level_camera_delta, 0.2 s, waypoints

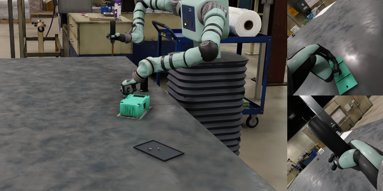R -195 340 2424, -49 -3 -87, -87 3 49, 0, tips 12 49 97, 19 38 102, 3 26 98. L -60 562 1960, 0 98 21, 98 4 -18, 0, tips 15 -34 90, 16 -44 91, 5 -38 53. Base. Camera 566, 1 27 96, 100 -3 0

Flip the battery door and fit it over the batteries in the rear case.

R500500500500500500500t500513493i496487493m499497498 L525501492500491500500t500497498i500503498m500500500 B500500500
